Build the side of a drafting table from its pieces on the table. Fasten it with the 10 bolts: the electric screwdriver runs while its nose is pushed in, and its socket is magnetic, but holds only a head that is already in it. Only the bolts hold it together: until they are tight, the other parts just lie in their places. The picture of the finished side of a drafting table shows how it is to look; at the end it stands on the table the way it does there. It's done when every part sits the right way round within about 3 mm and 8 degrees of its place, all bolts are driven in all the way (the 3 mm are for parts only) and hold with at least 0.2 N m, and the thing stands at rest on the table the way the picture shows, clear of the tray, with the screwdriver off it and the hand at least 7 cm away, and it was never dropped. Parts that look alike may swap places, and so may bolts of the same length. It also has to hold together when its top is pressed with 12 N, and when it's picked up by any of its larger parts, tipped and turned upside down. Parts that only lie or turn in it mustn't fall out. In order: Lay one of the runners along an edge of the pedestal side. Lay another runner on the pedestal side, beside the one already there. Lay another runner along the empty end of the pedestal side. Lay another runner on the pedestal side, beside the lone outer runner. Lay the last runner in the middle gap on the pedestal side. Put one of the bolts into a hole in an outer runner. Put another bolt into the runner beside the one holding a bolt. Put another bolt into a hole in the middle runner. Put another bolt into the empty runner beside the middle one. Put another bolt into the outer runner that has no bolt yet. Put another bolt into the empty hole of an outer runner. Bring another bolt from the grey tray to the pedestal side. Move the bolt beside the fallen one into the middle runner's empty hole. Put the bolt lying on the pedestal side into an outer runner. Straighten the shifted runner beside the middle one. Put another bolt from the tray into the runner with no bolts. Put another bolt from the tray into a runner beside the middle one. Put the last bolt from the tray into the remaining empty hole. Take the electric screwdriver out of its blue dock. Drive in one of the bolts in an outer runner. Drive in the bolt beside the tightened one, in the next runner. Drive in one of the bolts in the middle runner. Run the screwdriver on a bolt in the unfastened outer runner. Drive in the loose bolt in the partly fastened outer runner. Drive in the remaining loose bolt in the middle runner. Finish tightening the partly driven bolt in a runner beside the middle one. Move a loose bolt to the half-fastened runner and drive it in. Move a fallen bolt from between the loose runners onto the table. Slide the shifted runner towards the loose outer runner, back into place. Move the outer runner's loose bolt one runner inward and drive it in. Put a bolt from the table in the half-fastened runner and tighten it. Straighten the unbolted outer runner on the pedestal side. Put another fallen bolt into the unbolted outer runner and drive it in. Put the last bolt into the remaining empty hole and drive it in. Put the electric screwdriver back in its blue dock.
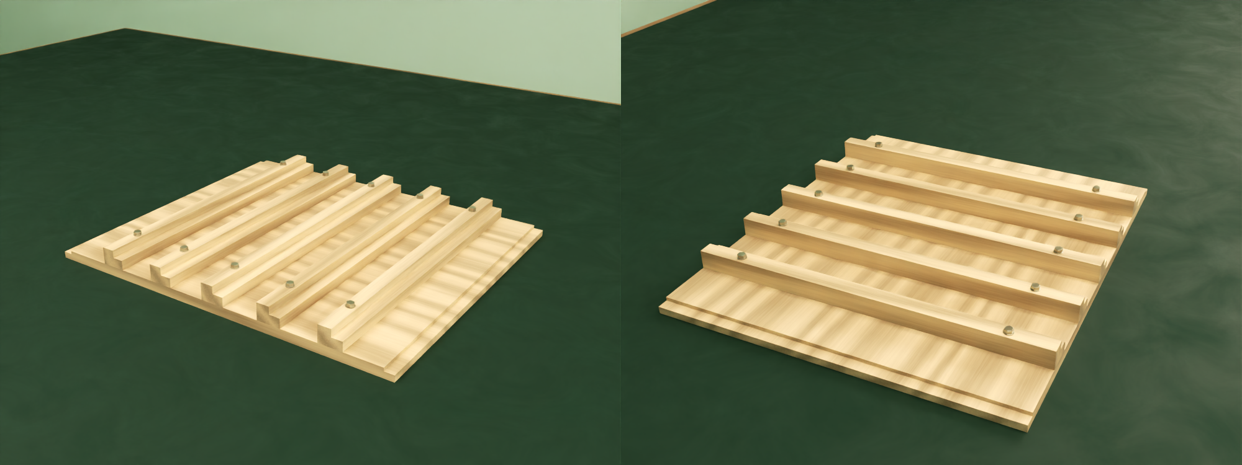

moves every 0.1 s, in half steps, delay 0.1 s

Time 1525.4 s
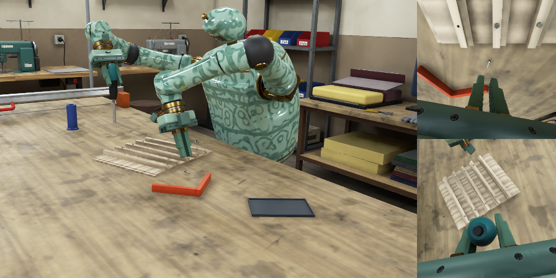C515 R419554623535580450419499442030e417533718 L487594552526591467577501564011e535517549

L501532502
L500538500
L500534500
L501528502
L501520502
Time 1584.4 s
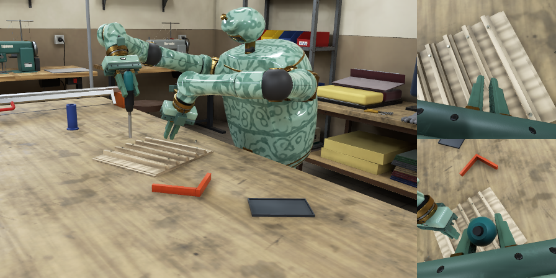C515 R441556579535580451419499442030e444529673 L469593602464589529591527530011e547539543

L551512584447524482500
L553510582446524481500
L555508581448524480500e410428628
L554508580451524477500
L547506574456522477500
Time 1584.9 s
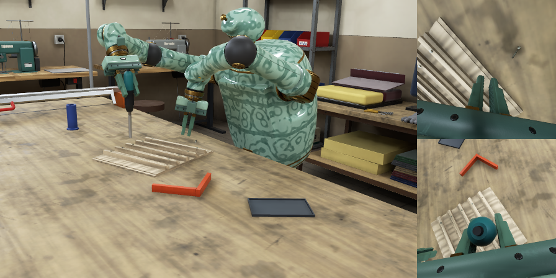C515 R441556579535580451419499442030e444530673 L483596624482598488598518497011e524519568

L541502564462520480500
L532502548474514483500
L520500530485508488500
L507500514
hold
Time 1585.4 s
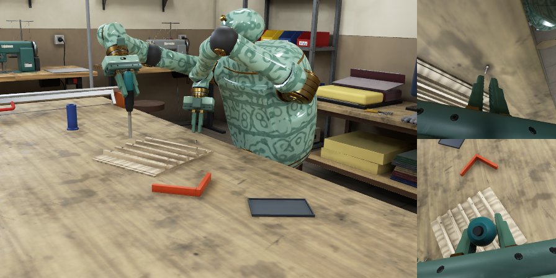C515 R441556579534580451419499442030e444530673 L491597637493593465598501482011e513512596

hold
hold
hold
hold
hold
hold
hold
hold
hold
hold
hold
hold
hold
hold
hold
hold
hold
hold
L503498501
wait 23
L500502500
L500510500498502501500
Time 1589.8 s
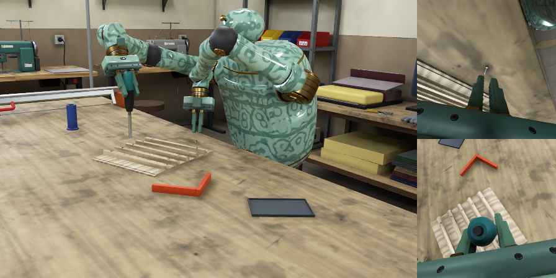C515 R441556579534580451419499442030e444530673 L491597637493594465598501482011e513512596

L500520500
L499528498500502500500
L499530498
L500524500
L500516500
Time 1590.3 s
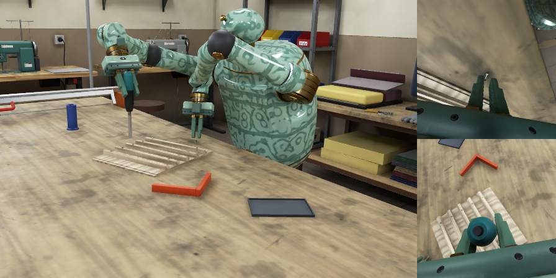C515 R441556579534580451419499442030e444530673 L490603637492593465598501480011e511516597

L500508500
L501504502
L503502501
L503502501500500500489
hold
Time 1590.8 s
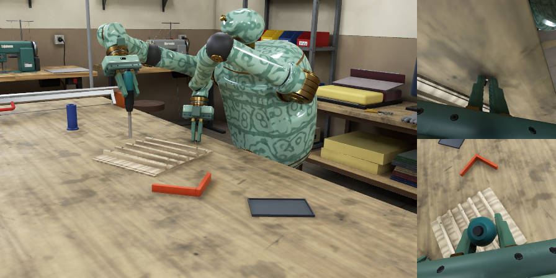C515 R441556579534580451419499442030e444530673 L490605637492593465598501480011e510517597

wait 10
L503500501
L503494501
L503486501
L500472500501500502500
L499458498504498502500
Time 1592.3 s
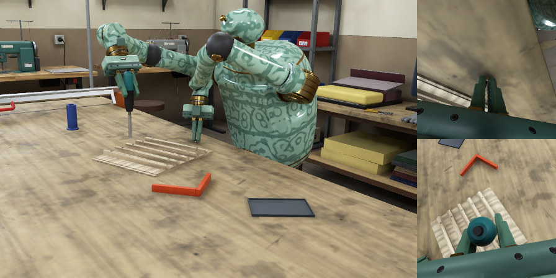C515 R441556579534580451419499442030e444530673 L490604637492593465598501480006e511516597

L499448491512494507500
L495442482519488514500
L491444465528484520500
L487452448536480522500
L484460433539480522500
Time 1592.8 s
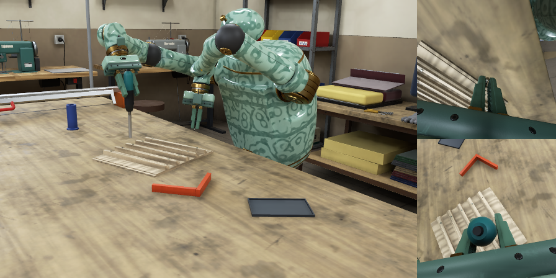C515 R441556579534580451419499442030e444530673 L489591632485596477599513489006e519510584

L482466423538480520500
L481472419534482518500
L479478415532482515500
L481484411531484513500
L482486409531486513500
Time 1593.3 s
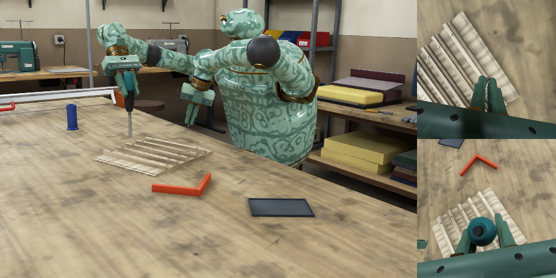C515 R441556579534580451419499442030e444530673 L484583612470595506595529513006e542519552

L482488409529486512500
L480492410530486509500
L479496408531486510500
L481498407531486510500
L481500407533486509500e550544485
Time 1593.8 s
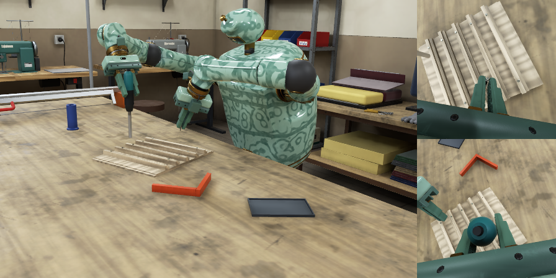C515 R441556579534580451419499442030e444530673 L479581587458586528589532534006e564533538

L479502408534488508500
L480506410539488508500
L483512410542486508500
L485520416546486508500
L486526430548486506500
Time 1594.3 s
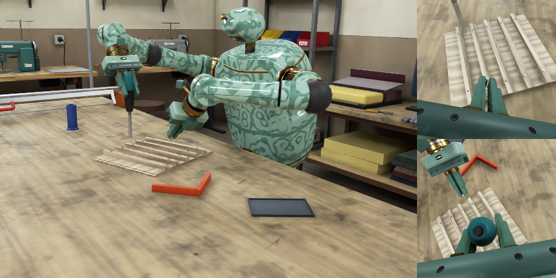C515 R441556579534580451419499442030e444530673 L473583563448570549582522553006e573546535

L490532449545488506500
L493536464537490504500
L495536479526494502500
L498530494516498502500
L498520501
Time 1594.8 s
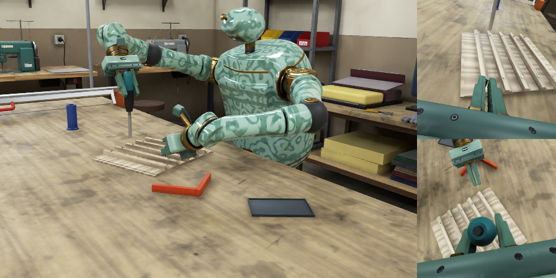C515 R441556579534580451419499442030e444530673 L471592549441547566575503566006e571559536

L501512502
hold
hold
hold
hold
hold
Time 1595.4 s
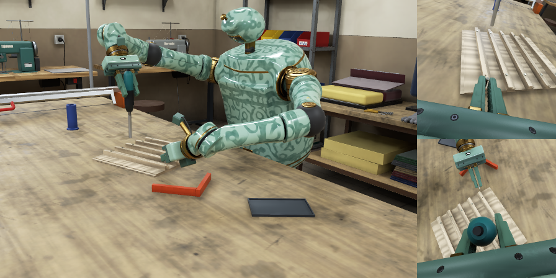C515 R441556579534580451419499442030e444530673 L471596549440545567575502566006e570561537

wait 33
L496500505
L492502510
L488502515
L486502519
L483504521
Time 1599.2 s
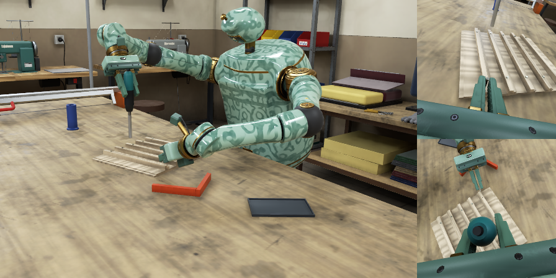C515 R441556579534580451419499442030e444530673 L469597551440545567575502566006e569561537

L483504521
L487504516
L492504513
L497504507
hold
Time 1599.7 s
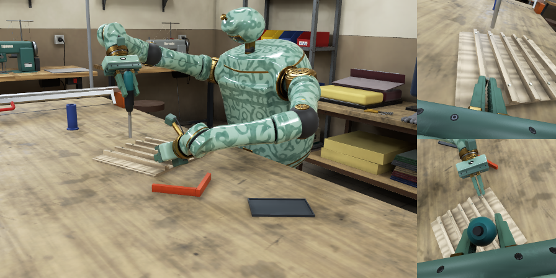C515 R441556579534580451419499442030e444530673 L465598556440545567575502566006e566563538

L503502501
L503504501
L500504500
L500502500
L501502502
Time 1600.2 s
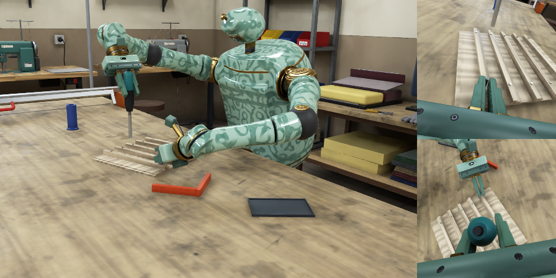C515 R441556579534580451419499442030e444530673 L465599556440544567575502566006e566563538

L501502502
hold
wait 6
L501500502
hold
L503500501
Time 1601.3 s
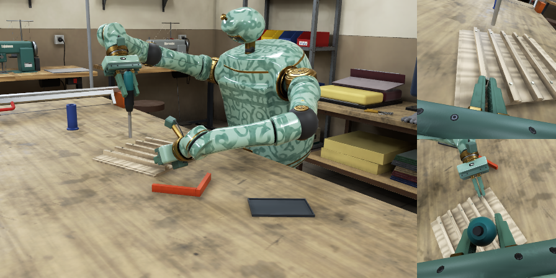C515 R441556579534580451419499442030e444530673 L465600556440545567575502566006e566564538

L502500499
L501500502500500500514
L501500502500500500505
hold
hold
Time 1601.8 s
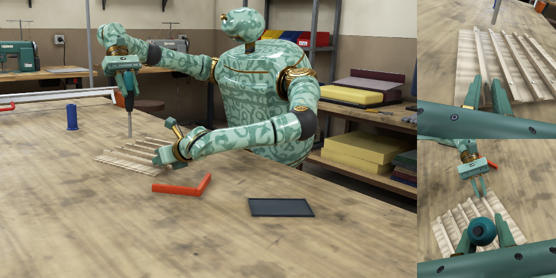C515 R441556579534580451419499442030e444530673 L465600556440545567575502566011e566564538

hold
hold
L502496499
L507494496
L511490491
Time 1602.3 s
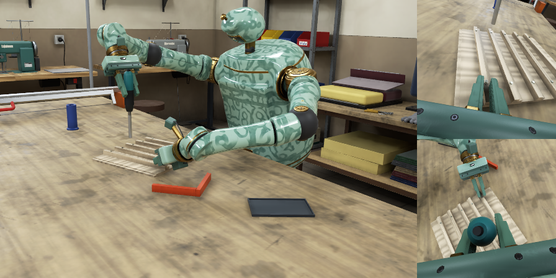C515 R441556579534580451419499442030e444530673 L465600556440545567575502566011e566564538

L518486483
L520484477e516484494
L518486481
L513490487
L507494496
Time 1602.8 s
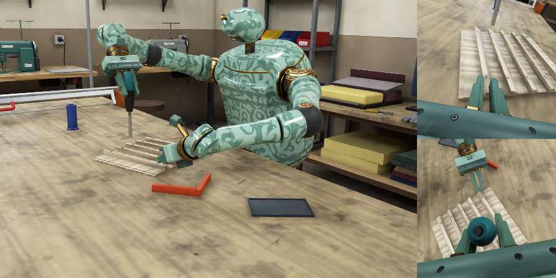C515 R441556579534580451419499442030e444530673 L469597551440544567575502566011e569561537

hold
L501498502
hold
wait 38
R505496497 L503496508500498500500
R512496489 L504492517499496498503
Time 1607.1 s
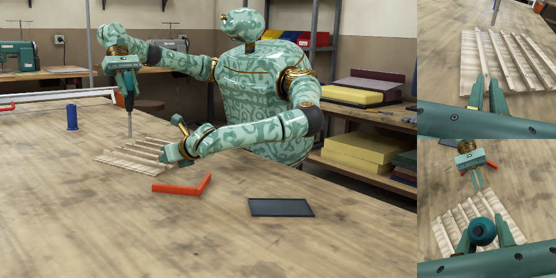C515 R441556579534580451419499442030e444530673 L469597550440545567575502566011e569561537

R526496478 L507486532498494497500
R536498468 L510480547496490498496
R550498452 L512474564496488498500
R559500441 L515468576497484495493
R566500437 L516464585497482495500
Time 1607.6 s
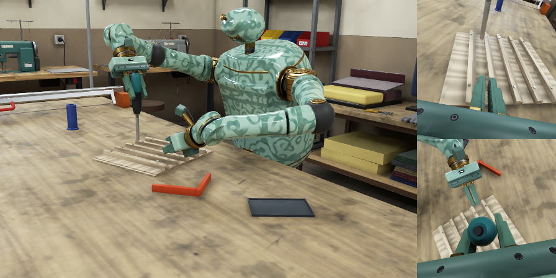C515 R450556569535580451419500442030e448529667 L471592562436548560569502572000e576559536

R566500437 L517462590498482497500
R557498442 L517462590498482497500
R547500452 L518464587498482497500
R532498469 L515468576498484497500e494446502
R521498481 L512474564499488498500
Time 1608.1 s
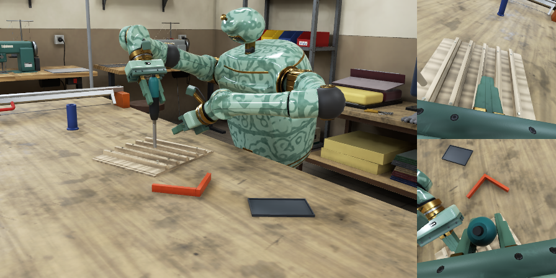C515 R465557555535580451419500442030e463529651 L476583585429552547557502582000e581548535

R511496491 L510480547499492498500
L506488530501494497500
L503494515
L502496506500498500500
hold
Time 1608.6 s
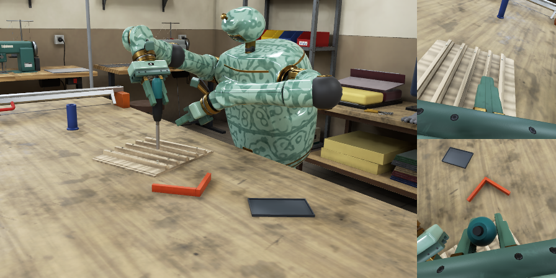C515 R467557553534580451419499442030e468529648 L478580594427553543552502586000e579542535

hold
hold
hold
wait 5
R501500502 L501500502500502500500
R501506502 L502510503500508500500
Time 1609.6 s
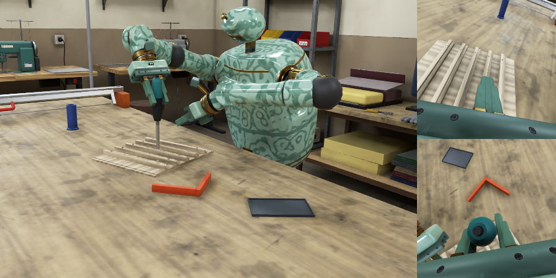C515 R467557553534580451419499442030e468529648 L478580594427553543551502586000e579542535

R498516501 L502522503500518500500
R497524499 L501536502499530498500
R500526500 L503546501499538498500
R501520502 L504548502500540500500
R501510502 L505546504501538502500
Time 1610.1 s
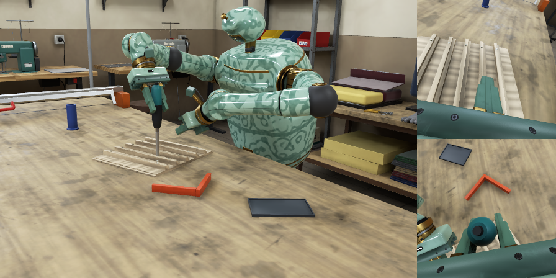C515 R466563552534580451419499442030e466532649 L478589594439554558570501572000e577547535

R501506502 L503540505499526503500
L501536502499514503500
R502500503 L501530502
L503524501
L503516501
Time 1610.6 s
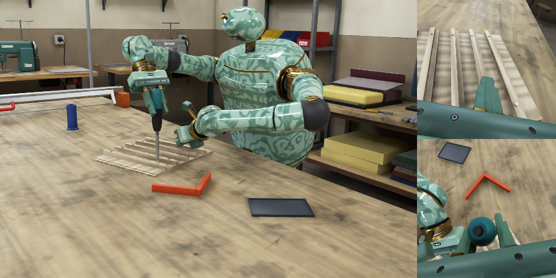C515 R466564552534580451419499442030e464533649 L478599594449553568581502559000e573557536

L500510500
L500508500
L501510502
L501512502
hold
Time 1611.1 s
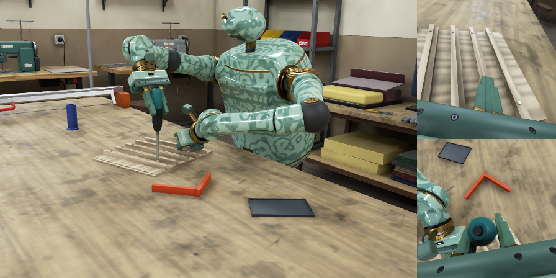C515 R467564553534580451419499442030e464533650 L478600594448552568581503559000e573558536

hold
hold
L503514501
hold
hold
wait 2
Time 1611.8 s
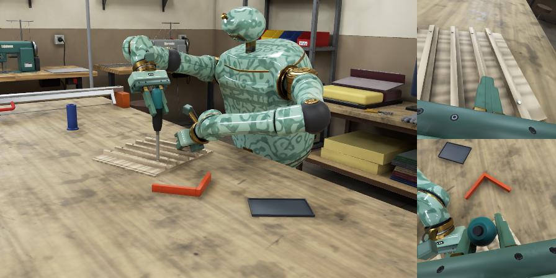C515 R467564553534580451419499442030e464533650 L478600594448551568581503559000e573559536

hold
hold
R497500499
R497504499
R500506500
R500504500
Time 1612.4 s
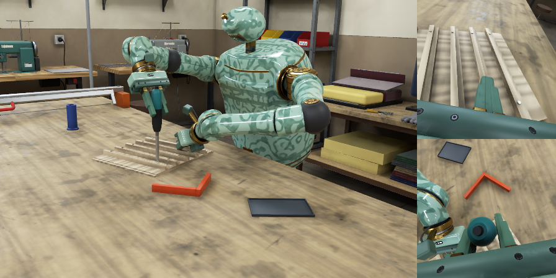C515 R466565552534580451419499442030e464533649 L478600594448551568581503559000e573559536

R500504500
R500504500
R498506501
R498504501
R498504501
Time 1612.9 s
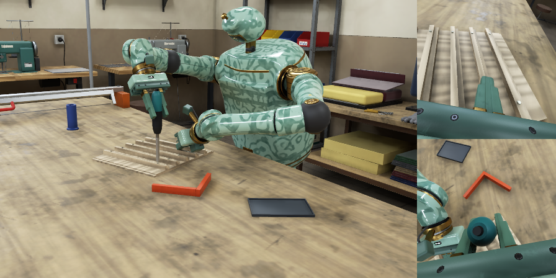C515 R466566553535580451419499442030e464534650 L478600594448551568581503559000e573559536

hold
R499506498
hold
hold
hold
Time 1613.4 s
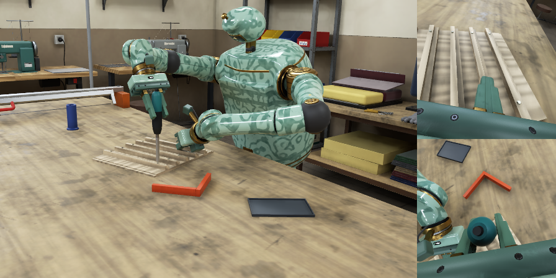C515 R466567553535580451419499442030e463535650 L478600594448552568580503559000e573559536

R500506500
hold
hold
hold
hold
hold
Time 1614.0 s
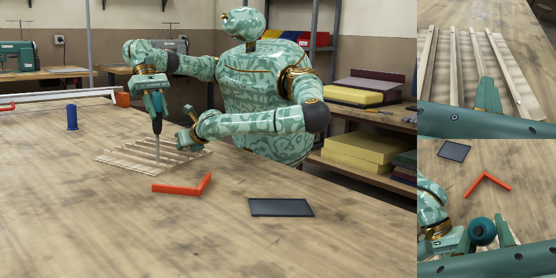C515 R466567553535580450419499442030e463535650 L478600594448552568581503559000e573559536

hold
R499506498
hold
hold
hold
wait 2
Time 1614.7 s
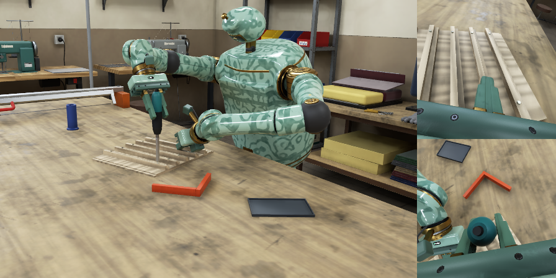C515 R466567553535580451419499442030e463535650 L478600594448552568581503559000e573559536

R499508498
hold
R499506498
hold
hold
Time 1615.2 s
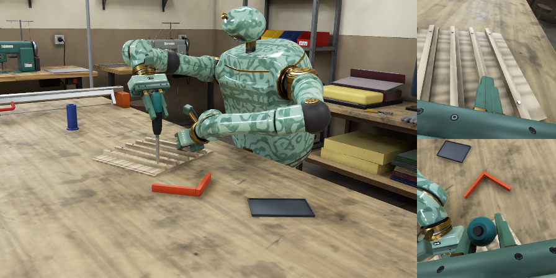C515 R466567553535580451419499442030e463535650 L478600594448552568581503559000e573559536

hold
hold
R499508498
hold
R499506498
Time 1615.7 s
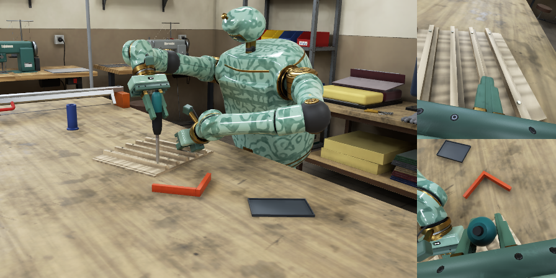C515 R466567553535580451419499442030e463535650 L478600594448552568581503559000e573559536

hold
hold
hold
R500508500
hold
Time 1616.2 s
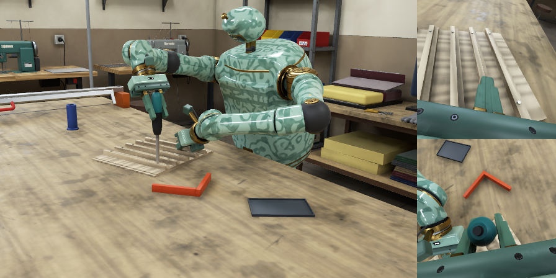C515 R466567553535580451419499442030e463535650 L478600594448552568581503559000e573559536

R499506498
hold
hold
hold
hold
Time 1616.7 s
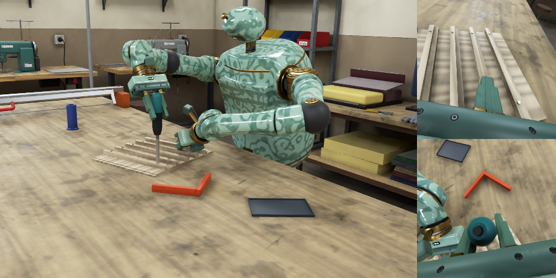C515 R466567553535580451419499442030e463535650 L478600594448552568581503559000e573559536

R499508498
hold
R499506498
hold
hold
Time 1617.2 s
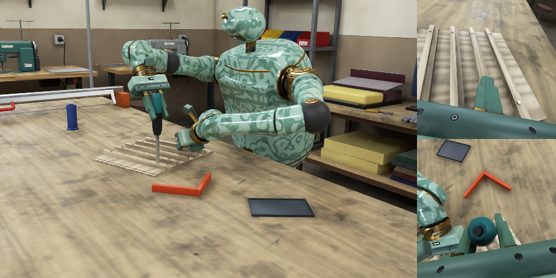C515 R466568553535580451419499442030e463535650 L478600594448552568581503559000e573559536

hold
R499508498
hold
R499506498
hold
